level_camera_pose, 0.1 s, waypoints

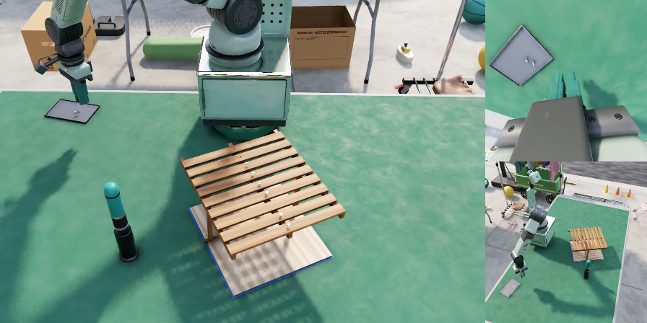R -474 796 1126, -2 100 -2, 73 0 -69, 8. Camera 910, 0 68 73, 100 0 0
R382699531498600498573500431008

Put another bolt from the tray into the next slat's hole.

R379701536498600498566500425009
